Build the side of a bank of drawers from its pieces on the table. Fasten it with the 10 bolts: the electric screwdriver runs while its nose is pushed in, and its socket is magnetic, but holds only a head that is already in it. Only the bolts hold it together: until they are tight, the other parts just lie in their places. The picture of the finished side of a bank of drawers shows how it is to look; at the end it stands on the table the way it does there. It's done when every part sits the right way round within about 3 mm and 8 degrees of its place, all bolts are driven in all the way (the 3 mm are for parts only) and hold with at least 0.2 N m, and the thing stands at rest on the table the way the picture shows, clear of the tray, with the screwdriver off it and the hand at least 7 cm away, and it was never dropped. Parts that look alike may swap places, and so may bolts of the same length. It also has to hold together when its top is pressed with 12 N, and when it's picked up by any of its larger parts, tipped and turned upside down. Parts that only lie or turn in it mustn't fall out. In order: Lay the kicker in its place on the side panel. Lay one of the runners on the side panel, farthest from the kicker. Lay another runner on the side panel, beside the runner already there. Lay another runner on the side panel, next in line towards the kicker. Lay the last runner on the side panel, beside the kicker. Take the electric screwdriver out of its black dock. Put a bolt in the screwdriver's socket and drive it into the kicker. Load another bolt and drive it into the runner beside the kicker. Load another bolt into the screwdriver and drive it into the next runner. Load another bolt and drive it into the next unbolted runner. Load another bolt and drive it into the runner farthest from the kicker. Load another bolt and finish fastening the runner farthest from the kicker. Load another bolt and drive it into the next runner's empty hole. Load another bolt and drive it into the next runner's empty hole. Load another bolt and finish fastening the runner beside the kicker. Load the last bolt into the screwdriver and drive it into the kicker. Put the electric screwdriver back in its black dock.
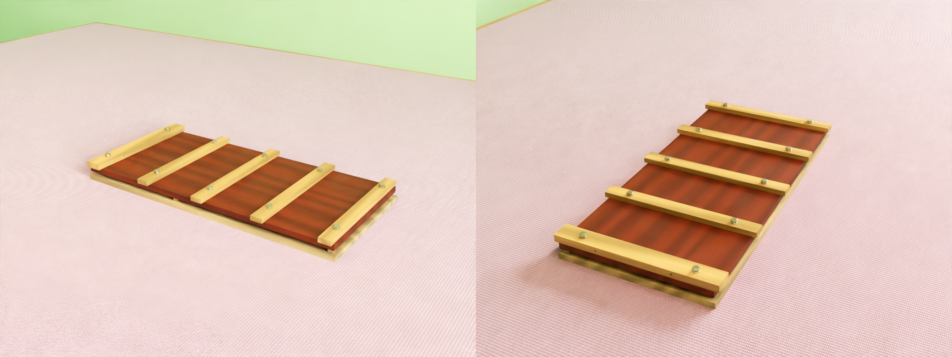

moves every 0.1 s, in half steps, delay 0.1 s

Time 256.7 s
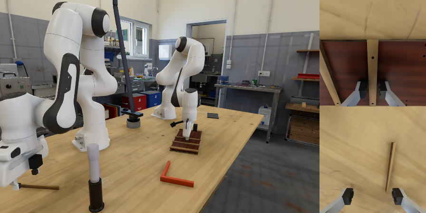C514 R387602393500600500508500600068e419462457 L542613515500600499529501596023e551477591

L500498500
L500494500
L500488500
L501480501
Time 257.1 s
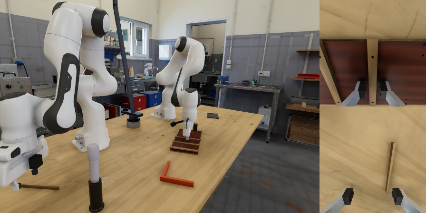C514 R387602393500600500508500600068e419462457 L542613515500600499529501596023e551477591

L506470506
L514464517
L522464531
L531468546501502501500
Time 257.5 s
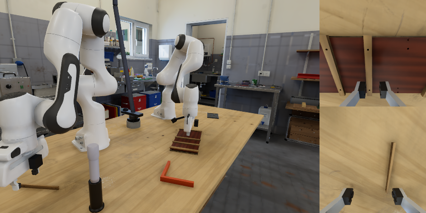C514 R387602393500600500508500600068e419462457 L544606518500600499529501596023e550472596

L539472557501504501500
L551480570
L558486580500504500496
L561492586
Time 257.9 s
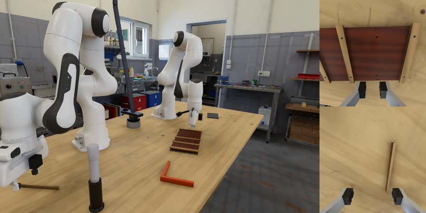C514 R387602393500600500508500600068e419462457 L554601531500600499531501595023e548465606

L560496587503504500500
L560498590503504500500
L557498593501504499500
L557500595500504500500
